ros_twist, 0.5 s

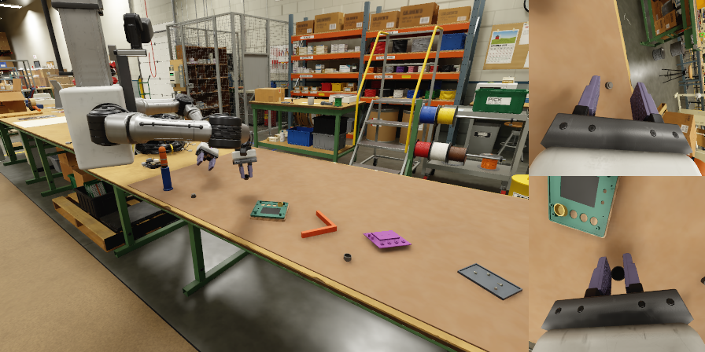R 508 -172 124, -1 -31 -95, -99 10 -2, 22. L 374 23 134, -31 -80 -51, -82 -5 57, 50. Base. Camera 170 -1258 537, 34 88 -35, 93 -37 -2

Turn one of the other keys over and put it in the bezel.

right_twist: {linear: {x: 0.042, y: -0.083, z: -0.036}, angular: {x: -0.55, y: 0.02, z: 0.23}}
right_gripper: {position: 0.015}
left_twist: {linear: {x: -0.072, y: -0.041, z: -0.043}, angular: {x: -0.02, y: -0.53, z: -0.51}}
left_gripper: {position: 0.054}
cmd_vel: {linear: {x: 0.000, y: 0.000}, angular: {z: 0.000}}
